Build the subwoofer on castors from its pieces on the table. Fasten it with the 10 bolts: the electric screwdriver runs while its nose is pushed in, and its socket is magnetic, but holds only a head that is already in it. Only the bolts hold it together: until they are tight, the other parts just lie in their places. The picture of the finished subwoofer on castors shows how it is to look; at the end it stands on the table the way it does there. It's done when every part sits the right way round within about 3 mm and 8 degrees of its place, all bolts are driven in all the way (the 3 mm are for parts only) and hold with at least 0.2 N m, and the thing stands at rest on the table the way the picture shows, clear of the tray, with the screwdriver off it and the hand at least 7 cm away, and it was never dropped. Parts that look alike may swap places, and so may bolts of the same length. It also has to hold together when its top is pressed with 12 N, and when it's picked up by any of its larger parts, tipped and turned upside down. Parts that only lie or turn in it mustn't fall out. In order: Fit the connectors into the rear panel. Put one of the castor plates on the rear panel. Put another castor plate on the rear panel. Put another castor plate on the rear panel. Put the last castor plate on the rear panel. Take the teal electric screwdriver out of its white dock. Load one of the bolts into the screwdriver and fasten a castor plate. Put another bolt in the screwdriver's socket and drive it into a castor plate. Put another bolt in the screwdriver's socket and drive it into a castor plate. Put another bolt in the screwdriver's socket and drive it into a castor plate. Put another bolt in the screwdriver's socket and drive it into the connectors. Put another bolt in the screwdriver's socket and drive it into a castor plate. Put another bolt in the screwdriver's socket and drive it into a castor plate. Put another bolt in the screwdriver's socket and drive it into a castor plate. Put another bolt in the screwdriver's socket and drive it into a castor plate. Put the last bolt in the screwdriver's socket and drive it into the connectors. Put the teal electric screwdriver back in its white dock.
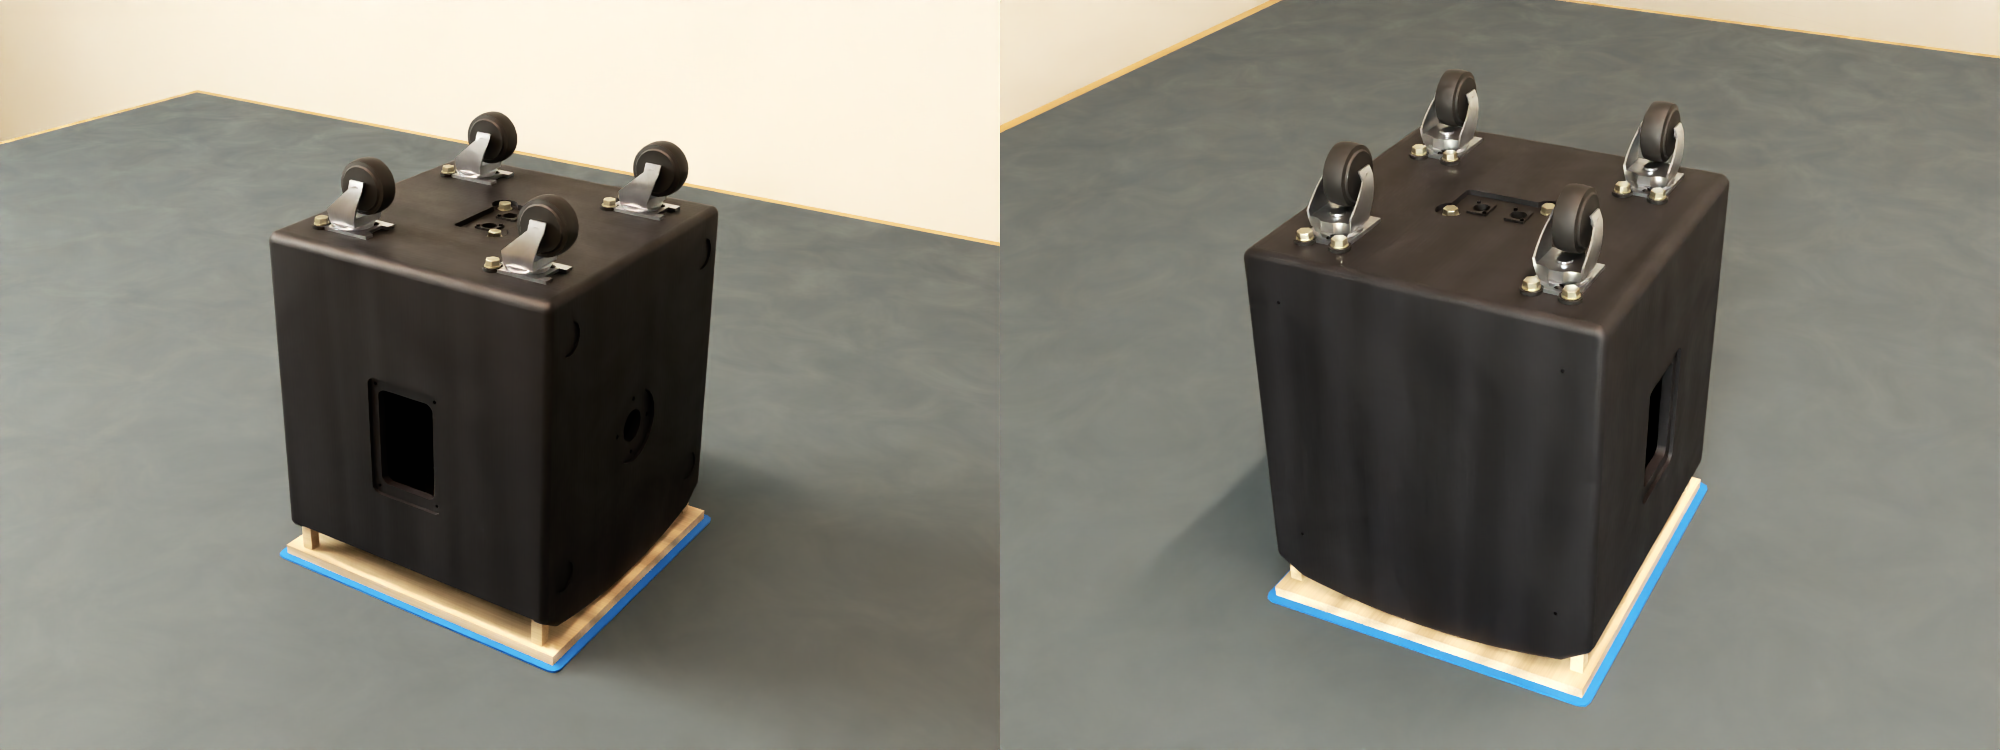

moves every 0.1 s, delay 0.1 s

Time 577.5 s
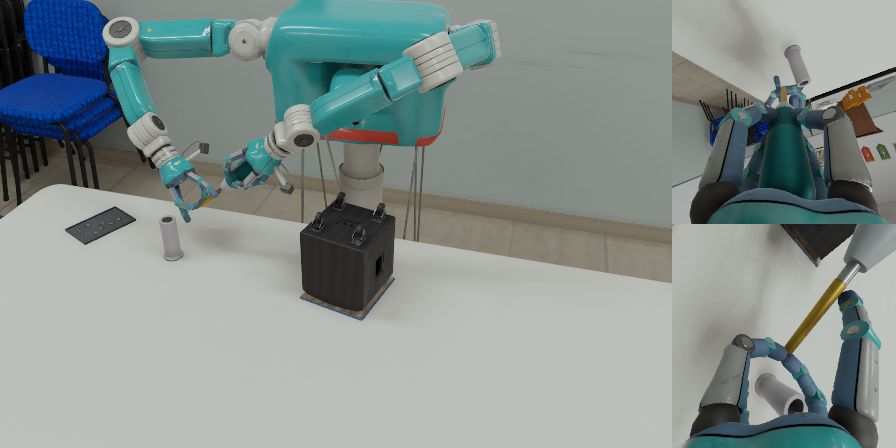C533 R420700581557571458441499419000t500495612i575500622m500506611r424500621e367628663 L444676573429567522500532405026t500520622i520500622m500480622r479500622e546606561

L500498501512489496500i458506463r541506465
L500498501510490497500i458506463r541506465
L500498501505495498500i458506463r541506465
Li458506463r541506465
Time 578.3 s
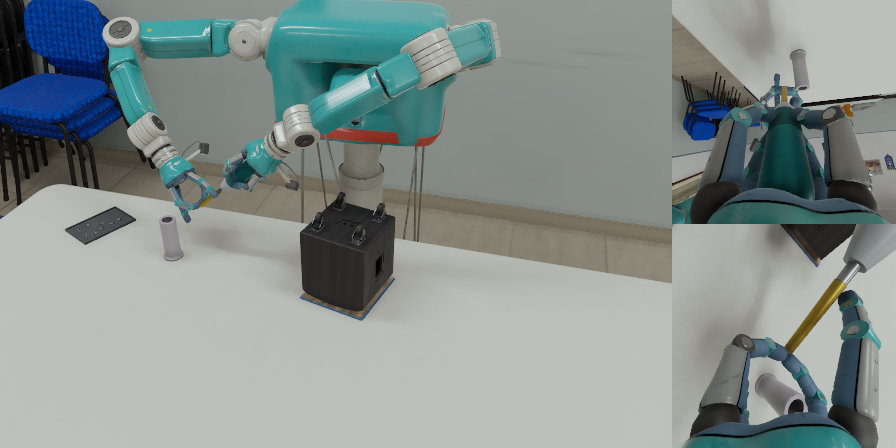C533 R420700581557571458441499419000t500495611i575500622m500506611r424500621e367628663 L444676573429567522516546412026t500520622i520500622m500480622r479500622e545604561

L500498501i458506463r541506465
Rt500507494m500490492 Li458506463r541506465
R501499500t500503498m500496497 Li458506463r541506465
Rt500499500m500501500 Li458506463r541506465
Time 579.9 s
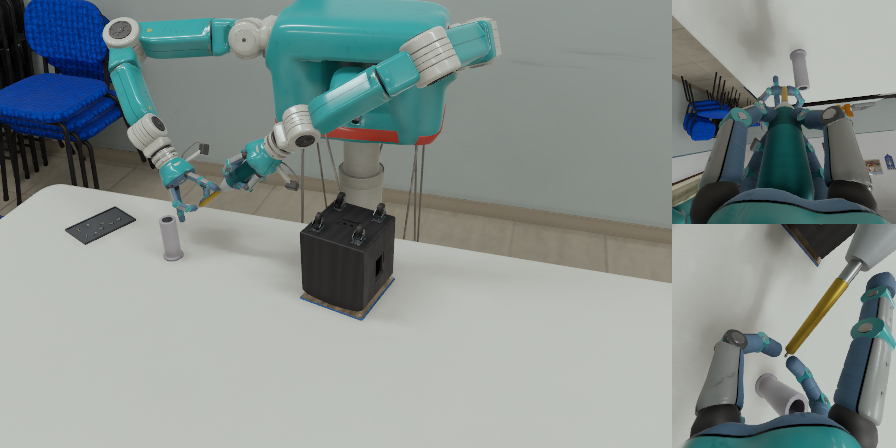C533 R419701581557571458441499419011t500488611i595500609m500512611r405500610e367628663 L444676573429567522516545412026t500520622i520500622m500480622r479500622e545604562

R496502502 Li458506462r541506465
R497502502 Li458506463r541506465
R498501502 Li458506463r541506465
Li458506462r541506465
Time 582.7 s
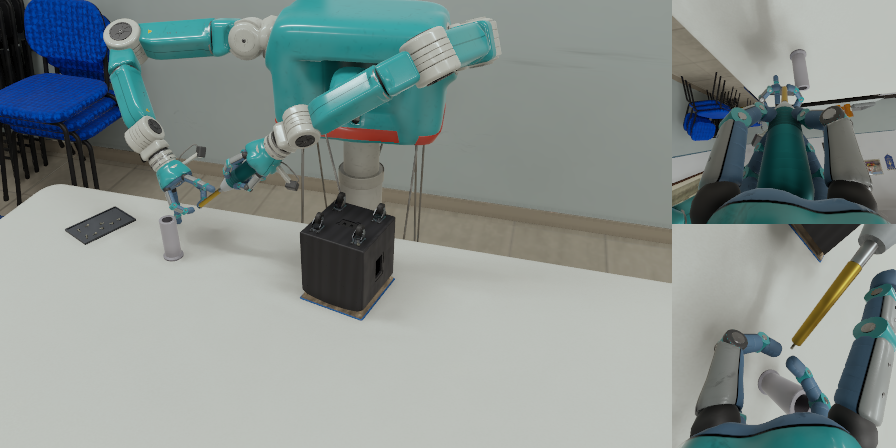C533 R417702581557571458441499419011t500488611i596500609m500512611r404500609e367629664 L444676573429567522516545412026t500520622i520500622m500480622r479500622e545604562

Li458506462r541506465
Li458506462r541506465
Li458506462r541506465
Li458506463r541506465
Li458506463r541506465
Li458506462r541506465
Li458506462r541506465
Li458506462r541506465
Li458506463r541506465
Li458506463r541506465
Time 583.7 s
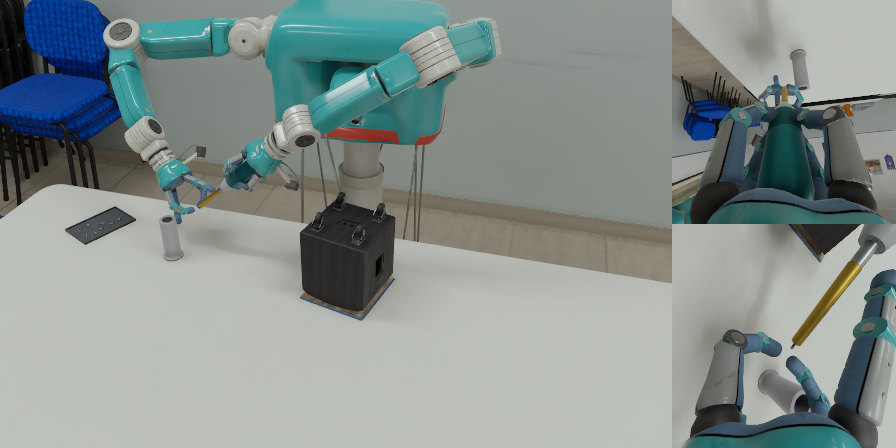C533 R417702581557571458441499419011t500488611i596500609m500512611r404500609e367629664 L444676573429567522516545412026t500520622i520500622m500480622r479500622e545604562

Li458506462r541506465
Li458506462r541506465
Li458506462r541506465
Li458506463r541506465
Li458506463r541506465
Li458506462r541506465
Li458506462r541506465
Li458506462r541506465
Li458506463r541506465
Li458506463r541506465
Li458506462r541506465
Li458506462r541506465
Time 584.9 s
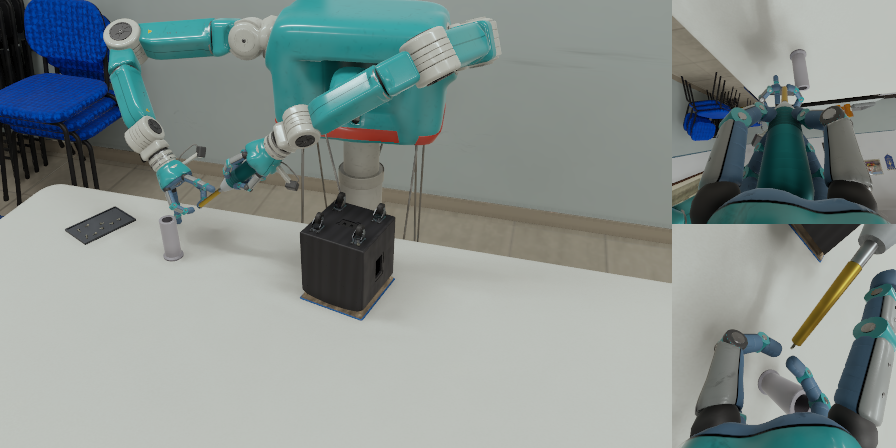C533 R417702581557571458441499419011t500488611i596500609m500512611r404500609e367629664 L444676573429567522516545412026t500520622i520500622m500480622r479500622e545604562

Li458506462r541506465
Li458506463r541506465
R498498501501501500500 L501497500i458506463r541506465
R493498504504503500500 L504494499i458506462r541506465
R486498507508507500500 L508490498i458506462r541506465
R476497511513513500500 L513484497i458506463r541506465
R467497514518517500500 L518480494i458506463r541506465
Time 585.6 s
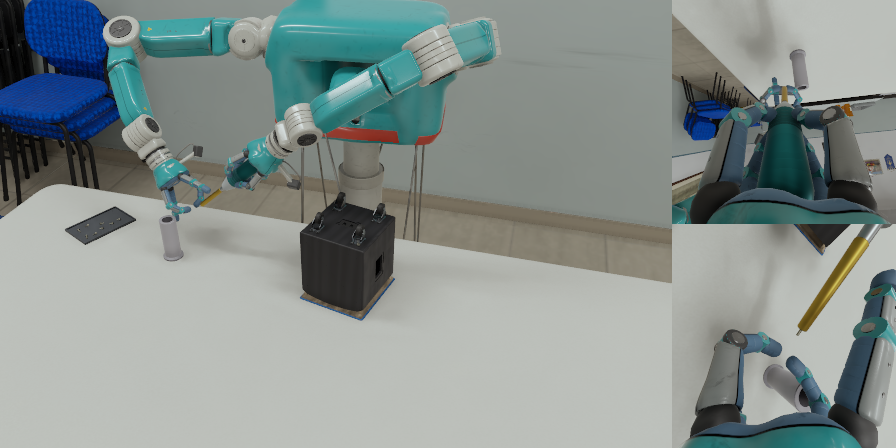C533 R411702584552576460432509427011t500488611i596500609m500512611r404500609e367624665 L447673571429567522516545412026t500520622i520500622m500480622r479500622e549601561

R460496516520520500500 L522477492500500499500i458506463r541506465
R457497516521523501500 L524476490499500497500i458506462r541506465
R457498517520524502500 L524475487497501493500i458506462r541506465
R458500516519524503500 L523476484495502490500i458506463r541506465
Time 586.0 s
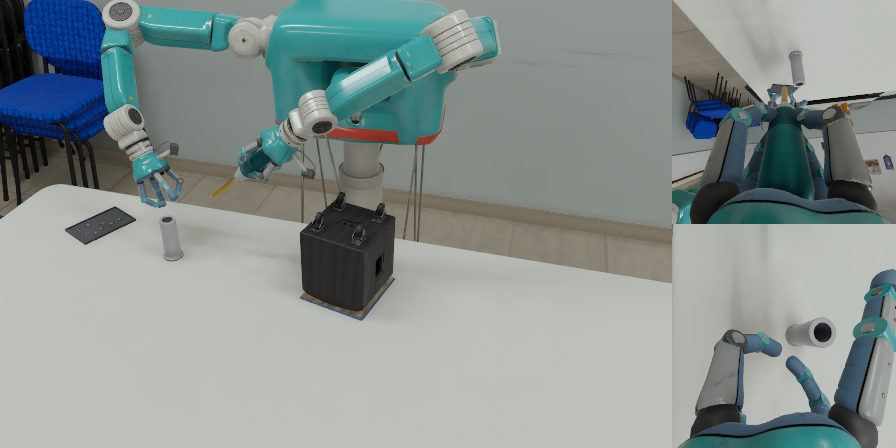C533 R395702590541586469415524454011t500488611i596500609m500512611r404500609e368614666 L456665568431569521517544412026t500520622i520500622m500480622r479500622e557591560

R458504516518525503500 L522477479493503486500i459506463r541506465
R459509516517526504500 L523478475493503483500i458506463r541506465
R459514517516526505500 L522477474492503482500i458506463r541506465
R461517516515527506500 L522477474492503482500i458506462r541506465
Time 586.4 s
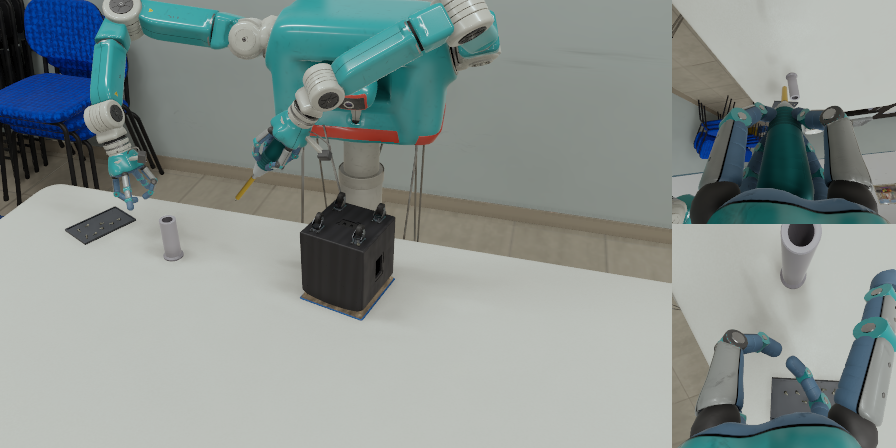C533 R376705597526594480404526496011t500488611i596500609m500512611r404500609e368614666 L467656558449584516522531407026t500520622i520500622m500480622r479500622e558580565

R463517516514527507500 L521477474492503482500i458506462r541506465
R464518516513527508500 L521477474493503482500i458506463r541506465
R463518515511527508500 L523477474493503482500i458506463r541506465
R465519514509526508500 L523478476493504483500i458506462r541506465
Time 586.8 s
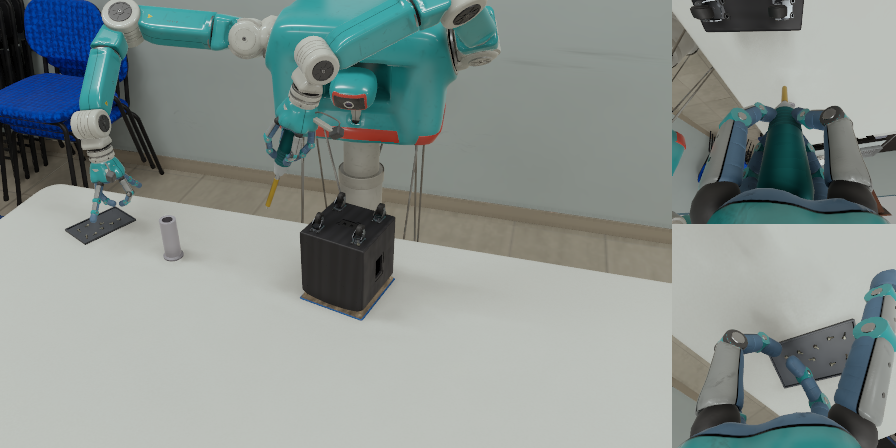C533 R357715604509599493411511544011t500488611i596500609m500512611r404500609e367619664 L478646545477597507524513404026t500520622i520500622m500480622r479500622e554575570

R473518512507520507500 L520480479494503484500i458506462r541506465
R482515508505514506500 L516482482495502486500i458506462r541506465
R491510504 L511486488497502490500i458506462r541506465
R497506502501502501500 L507491493498502494500i458506462r541506465
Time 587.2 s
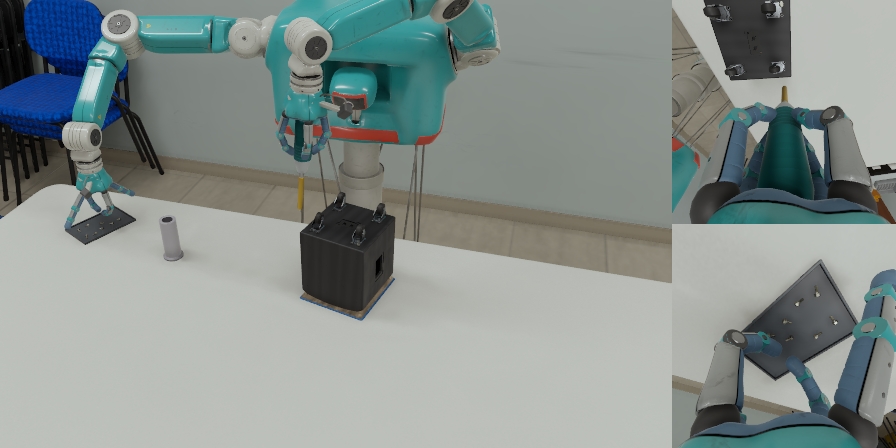C533 R348722608500600500423500563011t500488611i596500609m500512611r404500609e367625662 L485640537496600501522502402026t500520622i520500622m500480622r479500622e549575573

L504495497t500469479i458506462r541506465
Li458506462r541506465
Lt500470479i458506462r541506465
Li458506463r541506465
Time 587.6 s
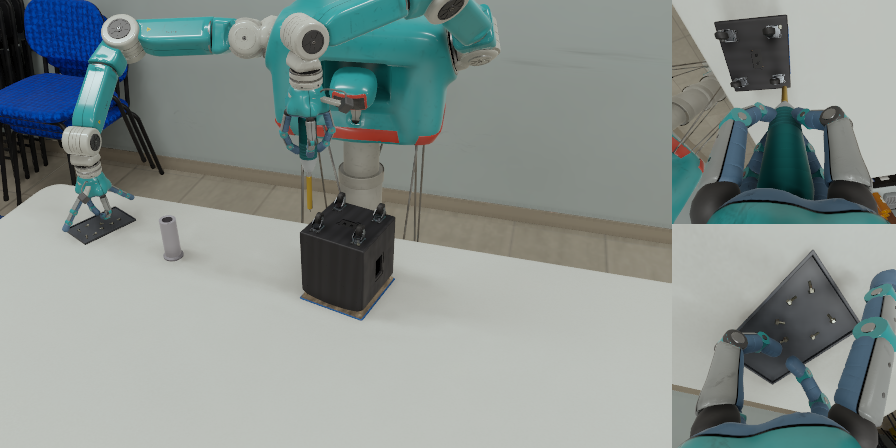C533 R348723608500600501423500564011t500488611i596500609m500512611r404500609e367626662 L487639536500600500520500402026t500520622i520500622m500480622r479500622e548576573

Li458506462r541506465
Li458506462r541506465
Li458506462r541506465
Li458506462r541506465
Li458506462r541506465
Li458506462r541506465
Li458506462r541506465
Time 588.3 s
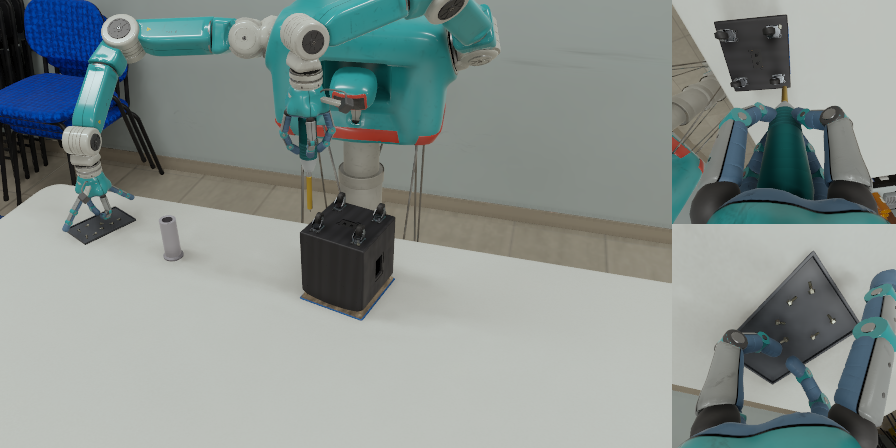C533 R348723608500600500423500564011t500488611i596500609m500512611r404500609e367626662 L487639536500600500520500402026t500520622i520500622m500480622r479500622e549576573

Li458506462r541506465
Li458506462r541506465
Li458506462r541506465
Li458506462r541506465
Li458506462r541506465
Li458506462r541506465
Li458506462r541506464
Li458506462r541506464
Li458506462r541506464
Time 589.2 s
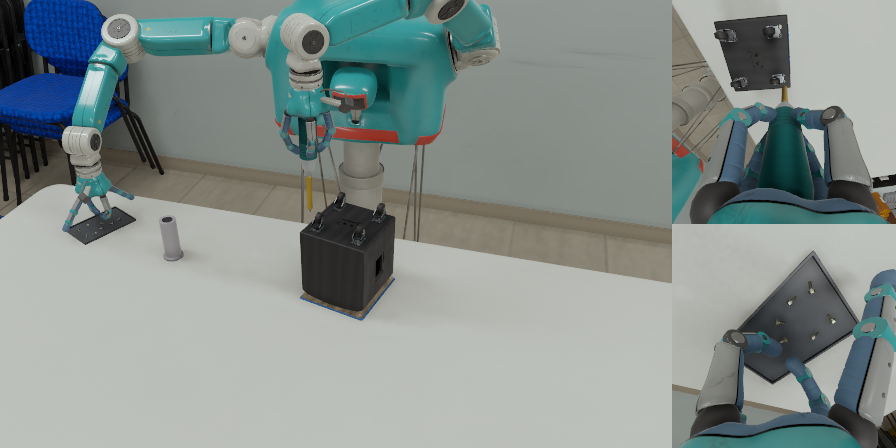C533 R348723608500600500423500564011t500488611i596500609m500512611r404500609e367626662 L487639536500600500520500402026t500520622i520500622m500480622r479500622e549576573

L500498501i458506462r541506465
L500500501i458506462r541506464
L501504501i458506462r541506464
L501509502i458506462r541506464
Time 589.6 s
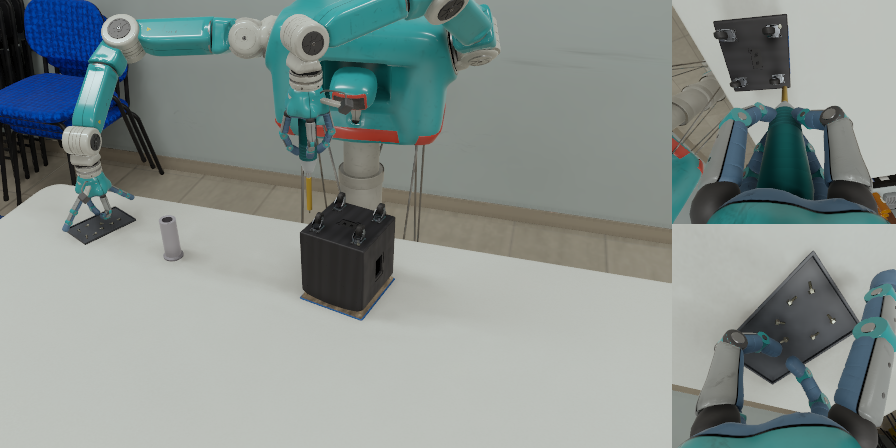C533 R348723608500600500423500564011t500488611i596500609m500512611r404500609e367626662 L487641536500600500520501402026t500520622i520500622m500480622r479500622e549576572

L500513501i458506462r541506464
L500514501i458506462r541506464
L500513501i458506462r541506464
L501509501i458506462r541506464
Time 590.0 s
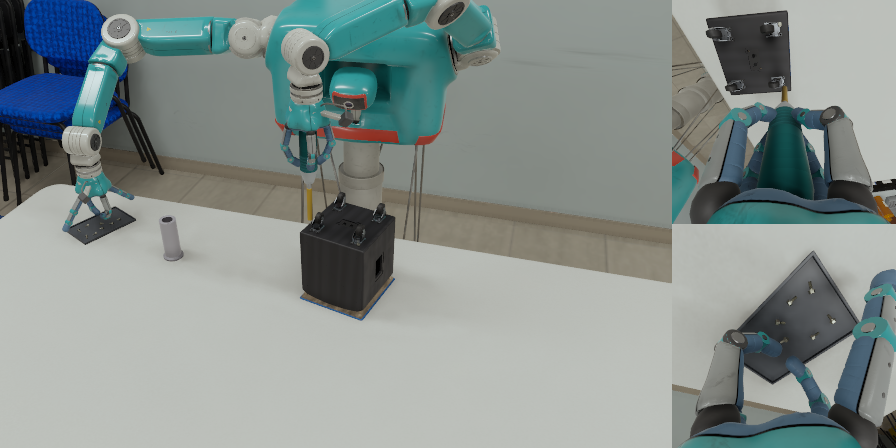C533 R348723608500600500423500564011t500488611i596500609m500512611r404500609e367626662 L487648536500600500520500402026t500520622i520500622m500480622r479500622e548578571

L501504501i458506462r541506464
Li458506462r541506464
Li458506462r541506464
L500497501i458506462r541506464
Li458506462r541506464
Li458506462r541506464
Li458506462r541506464
Li458506462r541506464
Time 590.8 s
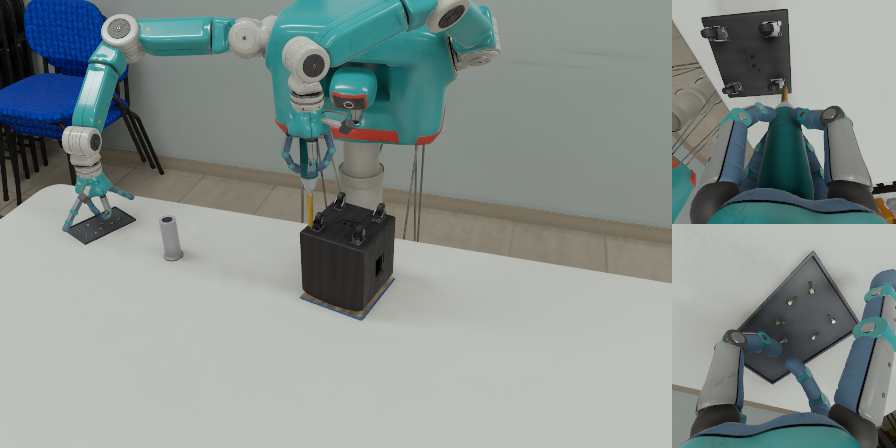C533 R348723608500600500423500564011t500488611i596500609m500512611r404500609e367626662 L487649536500600500520500402026t500520622i520500622m500480622r479500622e548579571

Li458506462r541506464
Li458506462r541506464
Li458506462r541506464
Li458506462r541506464
Li458506462r541506464
Li458506462r541506464
Li458506462r541506464
Li458506462r541506464
Li458506462r541506464
Li458506462r541506464
Li458506462r541506464
Li458506462r541506464
L501498502i458506462r541506464
L501499502i458506462r541506464
L501501501i458506462r541506464
L500502501i458506462r541506464
L500503501i458506462r541506464
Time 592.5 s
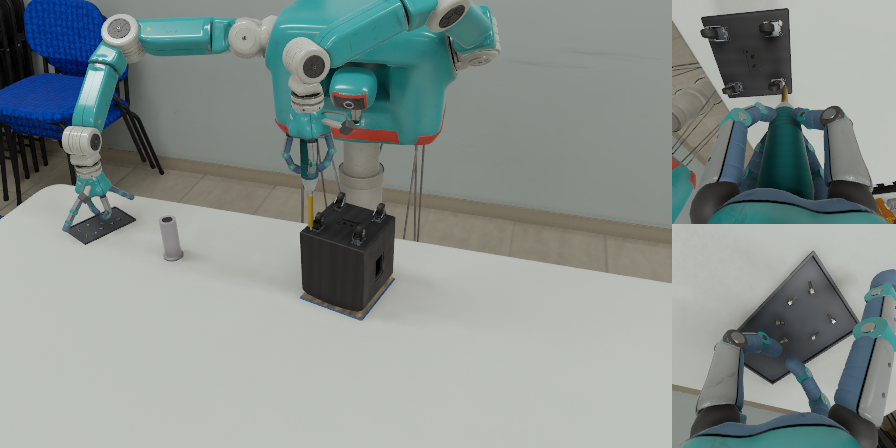C533 R348723608500600500423500564011t500488611i596500609m500512611r404500609e367626662 L487650536500600500520500402026t500520622i520500622m500480622r479500622e549579570

L500498501t500470480i458506463r541506465
Li458506463r541506465
Lt500470479i458506462r541506464
Li458506462r541506464
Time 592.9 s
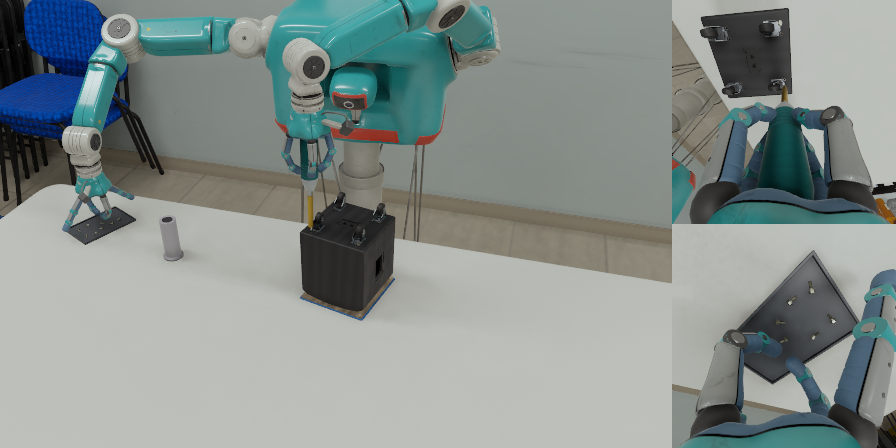C533 R348723608500600500423500564011t500488611i596500609m500512611r404500609e367626662 L487650536500600500520500402026t500520622i520500622m500480622r479500622e548579570

Li458506462r541506464
Li458506463r541506465
Li458506463r541506465
Li458506463r541506465
Li458506463r541506465
Li458506463r541506465
Li458506463r541506465
Li458506463r541506465
Li458506463r541506465
Li458506463r541506465
Li458506463r541506465
Li458506463r541506465
Li458506463r541506465
Li458506463r541506465
Li458506462r541506464
Li458506462r541506464
Li458506463r541506465
L501498499i458506463r541506465
L501498498i458506463r541506465
L501498498i458506462r541506464
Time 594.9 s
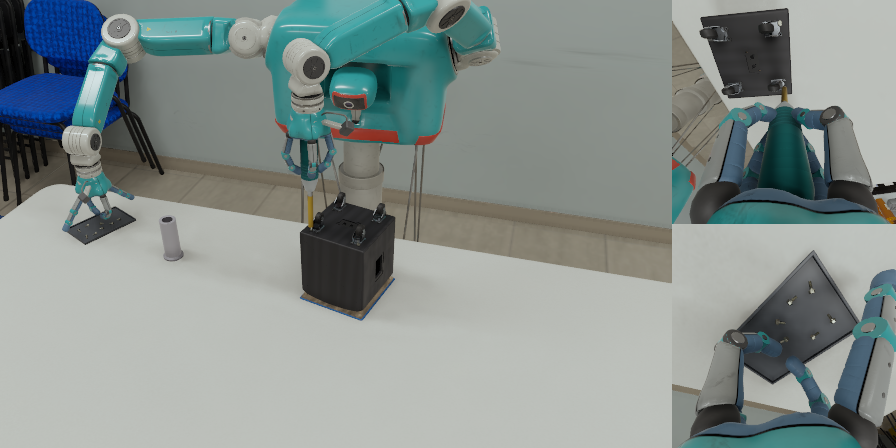C533 R348723608500600500423500564011t500488611i596500609m500512611r404500609e367626662 L487650535500600500520501402026t500520622i520500622m500480622r479500622e549579570

Li458506462r541506464
L499498501t500469479i458506463r541506465
L498498502i458506463r541506465
L499497503t500470480i458506463r541506465
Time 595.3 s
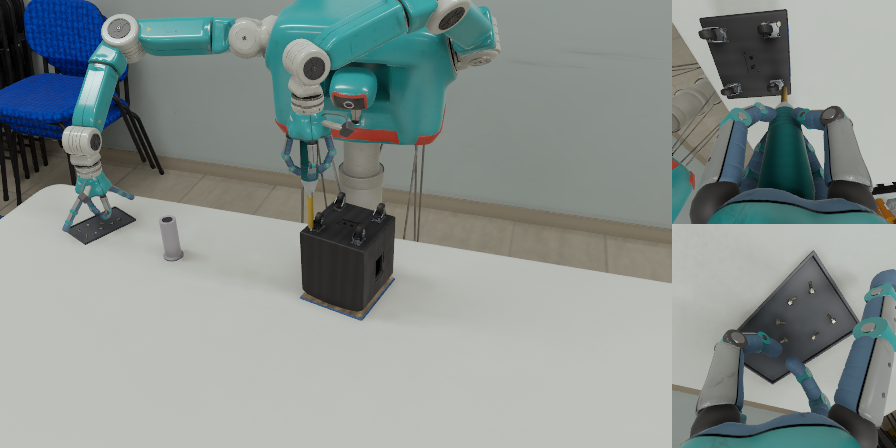C533 R348723608500600500423500564011t500488611i596500609m500512611r404500609e367626662 L487650535500600501520501402026t500520622i520500622m500480622r479500622e548580570

L500498503i458506463r541506465
L501498503i458506462r541506464
L502497502t500470479i458506462r541506464
L503496501i458506462r541506464
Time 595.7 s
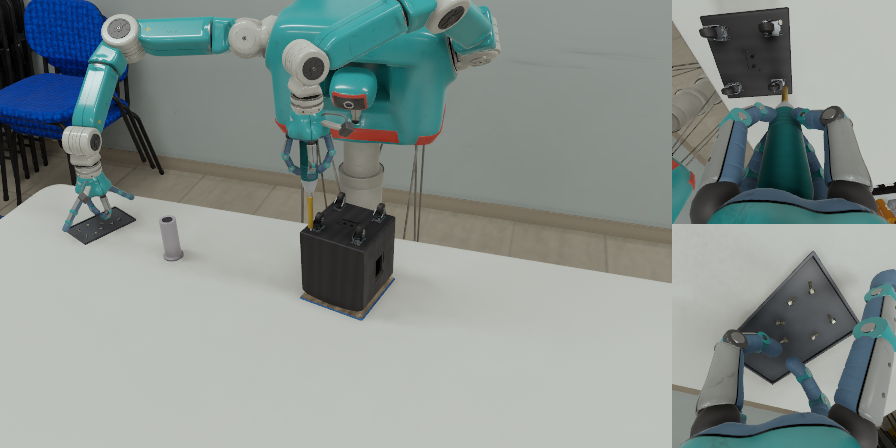C533 R348723608500600500423500564011t500488611i596500609m500512611r404500609e367626662 L487651536500600500520500402026t500520622i520500622m500480622r479500622e549579570

L502497500i458506462r541506464
L501498498i458506462r541506464
L500499498i458506462r541506464
L499499500i458506462r541506464
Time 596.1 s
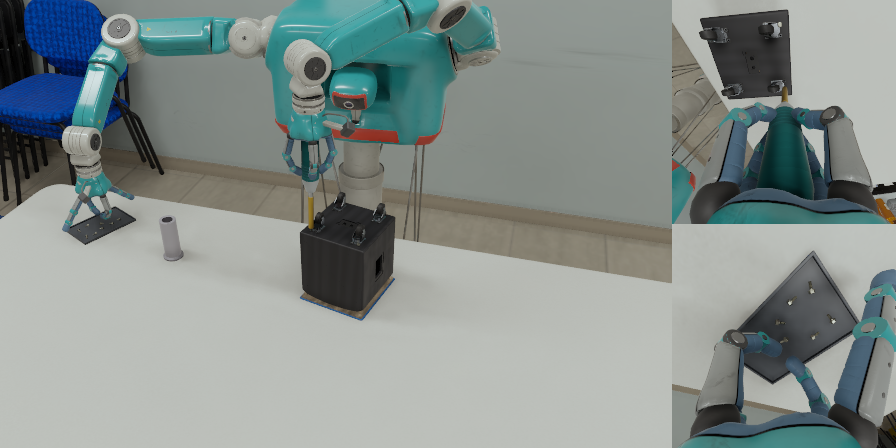C533 R348723608500600500423500564011t500488611i596500609m500512611r404500609e367626662 L487651535500600501520501402026t500520622i520500622m500480622r479500622e549579570

L499498502t500469479i458506462r541506464
L500498502i458506462r541506464
L500498502t500470479i458506462r541506464
Li458506462r541506464
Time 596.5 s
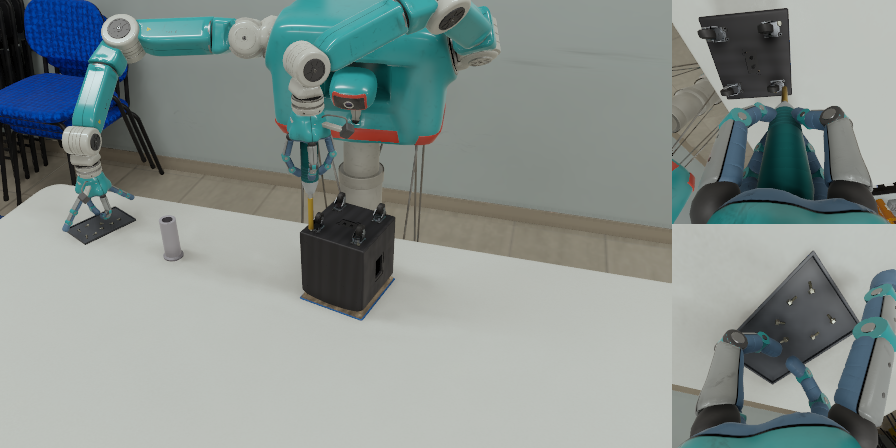C533 R348723608500600500423500564011t500488611i596500609m500512611r404500609e367626662 L487651536500600500520501402026t500520622i520500622m500480622r479500622e549580570

Li458506462r541506464
Li458506462r541506464
Li458506462r541506464
Li458506462r541506464e509512488
Li458506462r541506464
Li458506462r541506464
Li458506462r541506464
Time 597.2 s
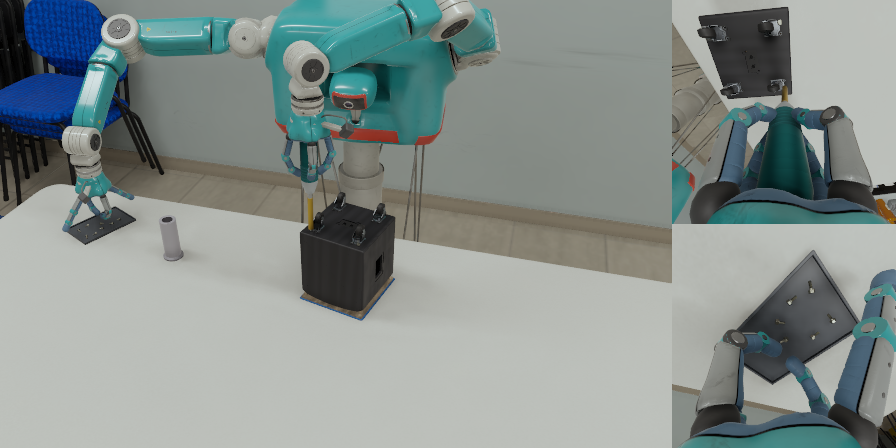C533 R348723608500600500423500564011t500488611i596500609m500512611r404500609e367626662 L487651535499600500520501402026t500520622i520500622m500480622r479500622e551583567

Li458506462r541506464
Li458506462r541506464
Li458506462r541506464
Li458506462r541506464
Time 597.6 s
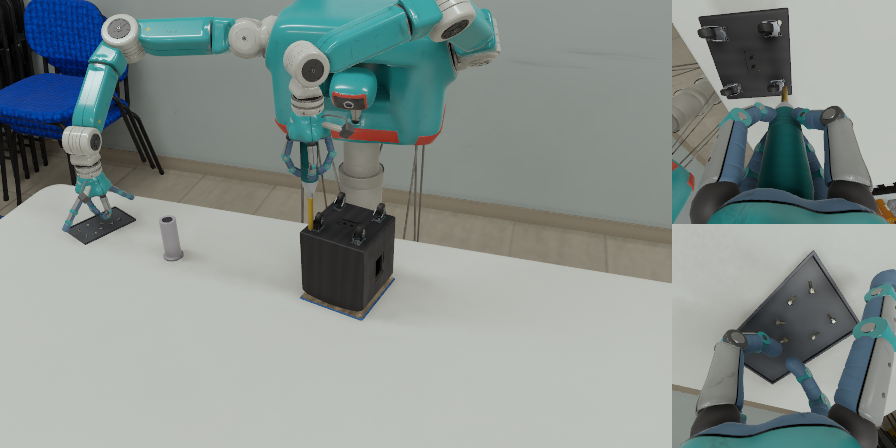C533 R348723608500600500423500564011t500488611i596500609m500512611r404500609e367626662 L487651536500600500520501402026t500520622i520500622m500480622r479500622e551583567

R500499501 Li458506462r541506464
Li458506462r541506464
Li458506462r541506464
Li458506462r541506464
Li458506462r541506464
Li458506462r541506464
Li458506462r541506464
L500499501i458506462r541506464
L500502501i458506462r541506464
L501504501i458506462r541506464
L501504501t500470480i458506463r541506464
Li459506463r541506464
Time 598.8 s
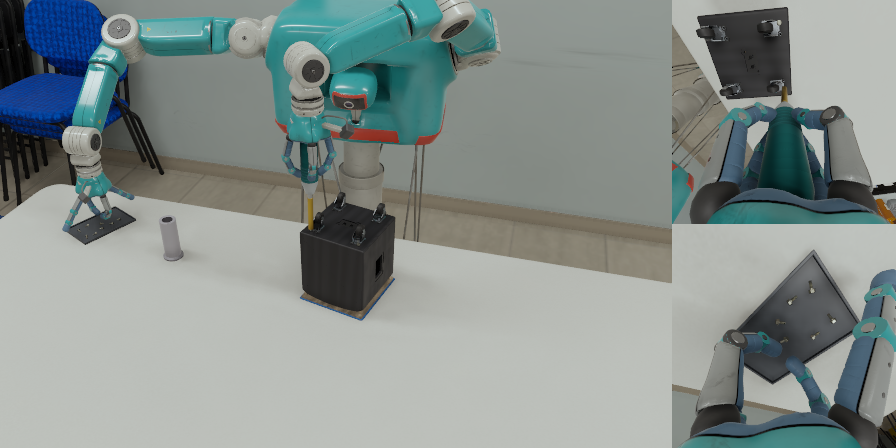C533 R348723608500600500423500564011t500488611i596500609m500512611r404500609e367626662 L487652536499600500520500402026t500520622i520500622m500480622r479500622e551583567

Li458506463r541506465
Li458506463r541506465
Li458506463r541506465
Li458506463r541506465
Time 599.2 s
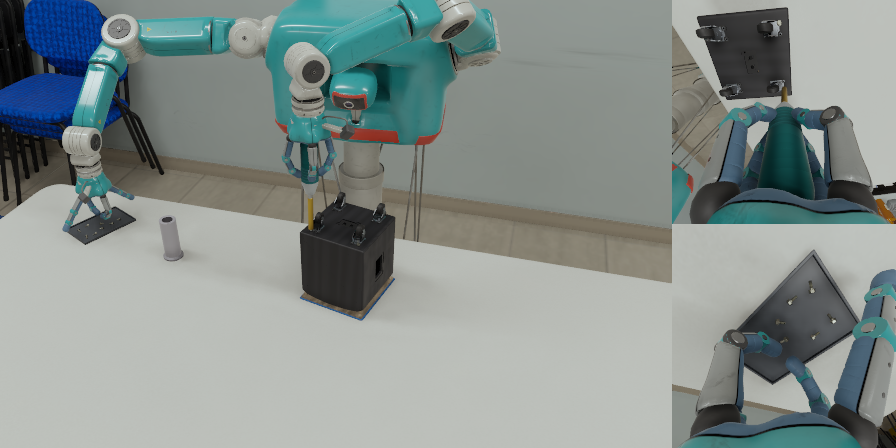C533 R348723608500600500423500564011t500488611i596500609m500512611r404500609e367626662 L487652536499600500520500402026t500520622i520500622m500480622r479500622e551583567

L500503501i458506463r541506465
L500504501i458506463r541506465
Li458506463r541506465
Li458506463r541506465
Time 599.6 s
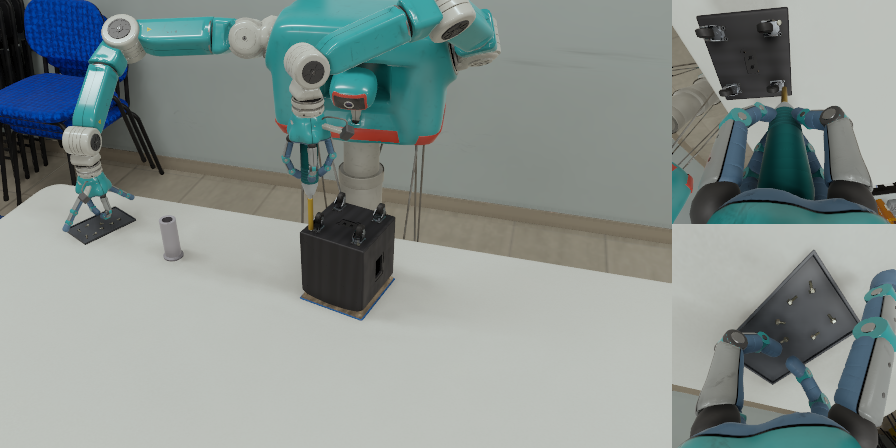C533 R348723608500600500423500564011t500488611i596500609m500512611r404500609e367626662 L487652536499600500521500402026t500520622i520500622m500480622r479500622e551583567

Li458506463r541506465
L500504501i458506463r541506465
Li458506463r541506465
Li458506463r541506464
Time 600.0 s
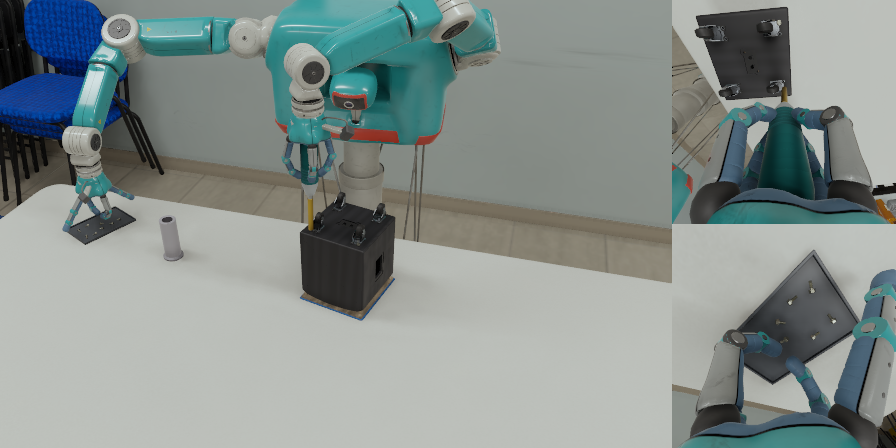C533 R348723608500600500423500564011t500488611i596500609m500512611r404500609e367626662 L487653536499600500520500402026t500520622i520500622m500480622r479500622e551583567

Li458506463r541506464
Li459506463r541506464
L501504501i459506463r541506464
Li458506463m500538470r541506464
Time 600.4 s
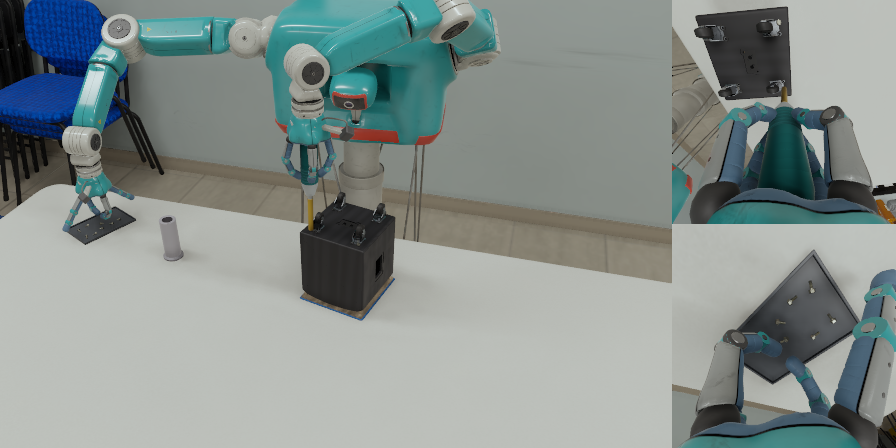C533 R348723608500600500423500564011t500488611i596500609m500512611r404500609e367626662 L487653536499600500521500402026t500520622i520500622m500480622r479500622e551583567

Li459506463r541506464
Li459506463r541506464
Li459506463r541506464
L500504501i459506463r541506464
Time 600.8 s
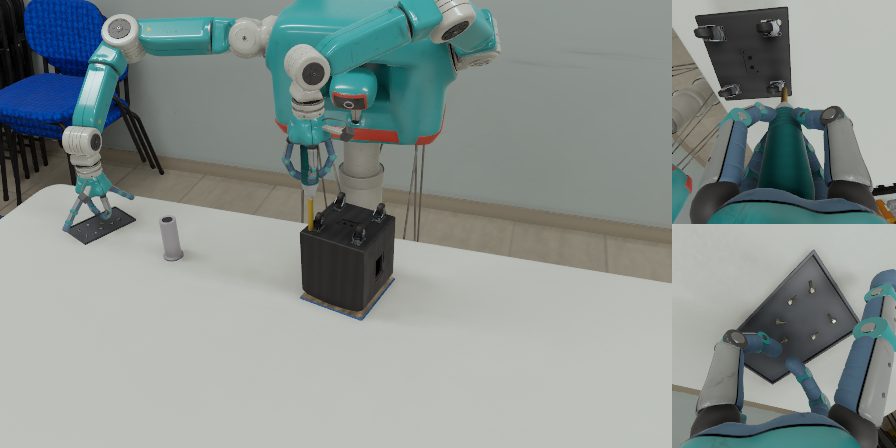C533 R348723608500600500423500564011t500488611i596500609m500512611r404500609e367626662 L487653536499600500520500402026t500520622i520500622m500480622r479500622e551583567

Li459506463r541506464
R500499500 Li459506463r541506464
R500501500500501500500 Li459506463r541506464
R501503500500502500500 Li459506463r541506464
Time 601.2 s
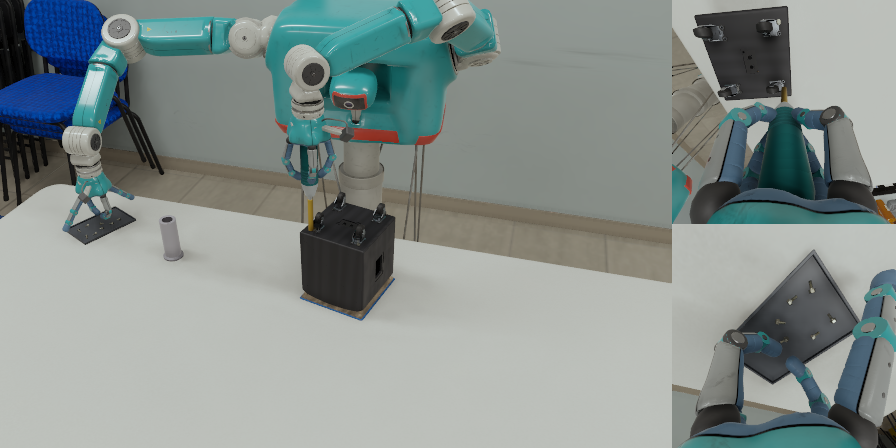C533 R348723608500600500423500564011t500488611i596500609m500512611r404500609e367626662 L487653536499600500521500402026t500520622i520500622m500480622r479500622e551583567

R501504500500503500500 L501504501i459506463r541506464
R501505500500503500500 Li459506464r541506465
R501505500500502500500 Li459506463r541506464
R500504500500502500500 Li459506463r541506464
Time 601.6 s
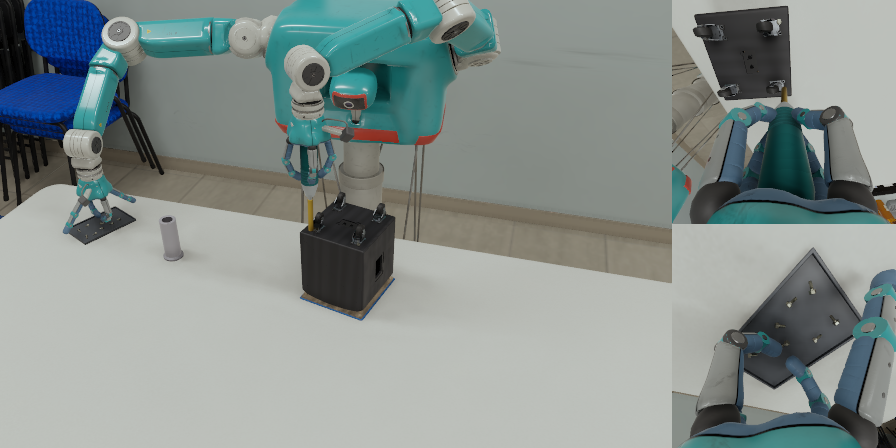C533 R348726608500600500425500567011t500488611i596500609m500512611r404500609e367628661 L487653536499600500521500402026t500520622i520500622m500480622r479500622e551583567

R500504500 Li459506463r541506464
R500504500 Li459506463r541506464
R500504500 Li459506463r541506464
R500504500 Li459506463r541506464
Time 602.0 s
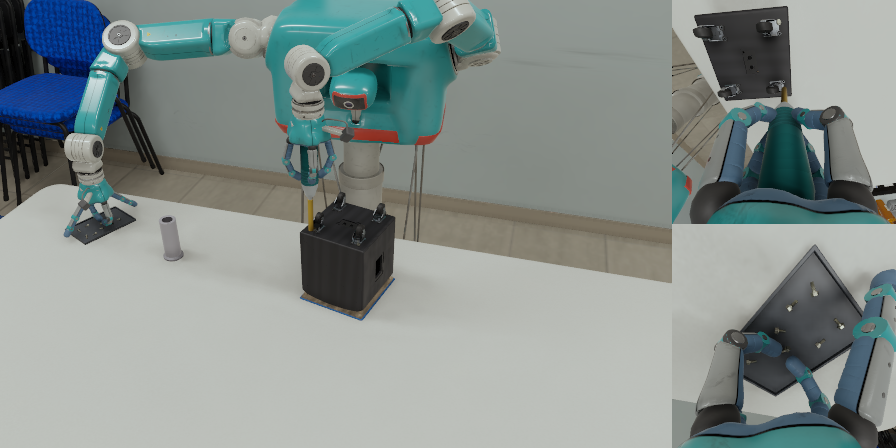C533 R348728608500600500426500568011t500488611i596500609m500512611r404500609e367630661 L487653536499600500521500402026t500520622i520500622m500480622r479500622e551583567

R500504500 Li459506463r541506464
R500499500 Li459506463r541506464
Li459506463r541506464
Li459506463r541506464
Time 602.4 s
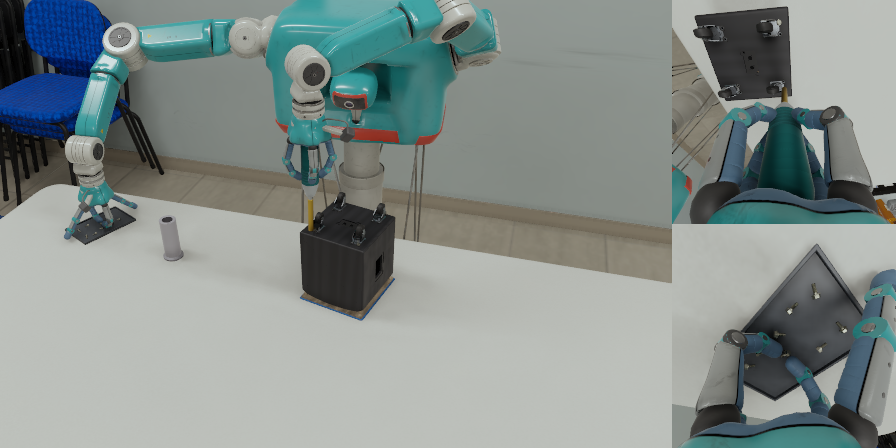C533 R348729608500600500426500568011t500488611i596500609m500512611r404500609e367630660 L487653536499600500520500402026t500520622i520500622m500480622r479500622e551583567

Li459506463r541506464
Li459506463r541506464
Li459506463r541506464
Li459506463r541506464
Li459506463r541506464
Li459506463r541506464
Li459506463r541506464
R500499501 Li459506463r541506464
R500500501t500499501 Li459506464r541506464
Rm500500501 Li459506464r541506464
L500504501i459506464r541506464
R500501500t500504500m500495500 Li459506463r541506464
Rt500505500 Li459506464r541506464
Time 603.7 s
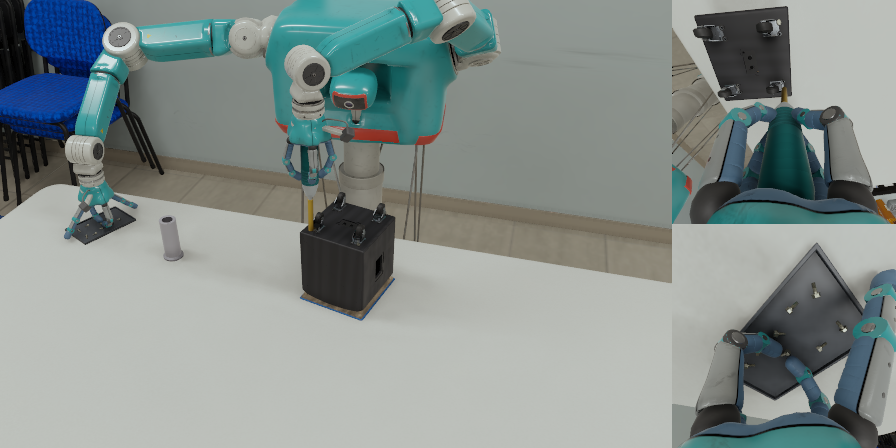C533 R348729608500600500426500568009t500489611i596500609m500511611r404500609e367630660 L487653536499600500520500402026t500520622i520500622m500480622r479500622e551583567

Rm500495500 Li459506464r541506464
Rt500504501m500496501 Li459506464r541506464
Rt500504501m500496501 Li459506464r541506464
Rt500499500m500500501 Li459506464r541506464
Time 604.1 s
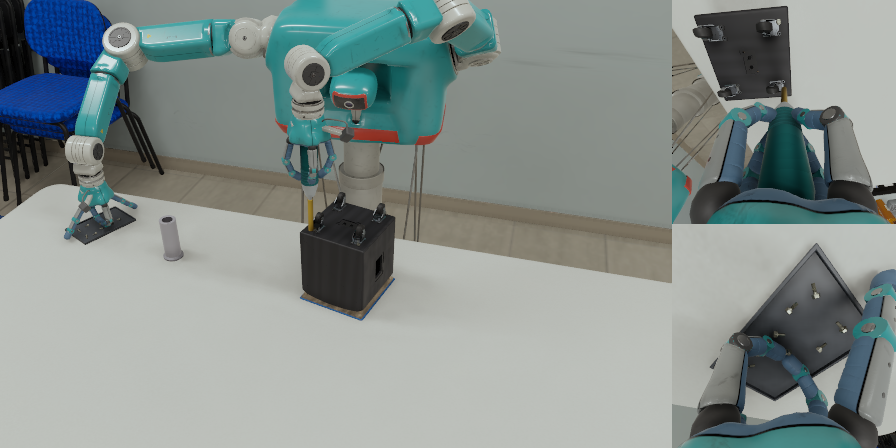C533 R348729608500600500426500568000t500494611i596500609m500506611r404500609e367630660 L487653536499600500520500402026t500520622i520500622m500480622r479500622e551583567

Rt500501498i499500501m500497497r501500501 Li459506464r541506464
Rt500502497i495500504m500495495r503500503 Li459506464r541506464
Rt500503498m500496497r505500504 Lt500471480i459506464r541506464
Ri495500504r505500504 Li459506464r541506464
